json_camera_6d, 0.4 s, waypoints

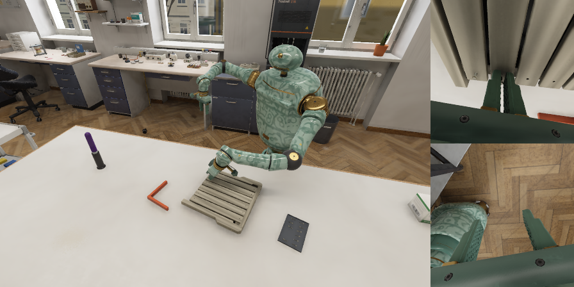R -80 -234 1476, 0 81 58, -62 -46 64, 58. L -20 176 1088, -33 60 73, -60 46 -65, 6. Base. Camera 823, 0 -81 -58
{"right": {"position": [-0.080, -0.234, 1.476], "rotation": [-0.784, 0.361, -0.505, -0.620, -0.455, 0.639], "gripper": 0.058}, "left": {"position": [-0.020, 0.176, 1.088], "rotation": [0.726, 0.656, -0.205, -0.602, 0.463, -0.650], "gripper": 0.006}, "base": [0.000, 0.000, 0.000]}

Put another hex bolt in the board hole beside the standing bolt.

{"right": {"position": [-0.080, -0.234, 1.476], "rotation": [-0.784, 0.361, -0.505, -0.620, -0.455, 0.639], "gripper": 0.058}, "left": {"position": [-0.021, 0.176, 1.088], "rotation": [0.722, 0.660, -0.210, -0.609, 0.460, -0.646], "gripper": 0.020}, "base": [0.000, 0.000, 0.000]}
